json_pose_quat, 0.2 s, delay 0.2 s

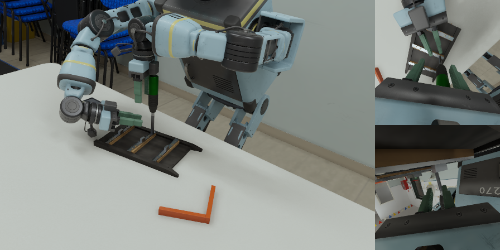R 462 10 836, -75 62 -21, -64 -77 0, 24. L 445 14 922, 2 4 -100, -94 -35 -3, 62. Base. Camera 1242 784 1461, -70 -51 -50, -63 77 8
{"right": {"position": [0.462, 0.010, 0.836], "rotation": [0.213, -0.731, 0.264, 0.592], "gripper": 0.024}, "left": {"position": [0.445, 0.014, 0.922], "rotation": [0.022, -0.822, 0.569, 0.002], "gripper": 0.062}, "base": [0.000, 0.000, 0.000]}

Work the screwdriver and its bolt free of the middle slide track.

{"right": {"position": [0.462, 0.010, 0.835]}, "left": {"position": [0.445, 0.015, 0.922], "rotation": [0.023, -0.762, 0.647, 0.000]}}
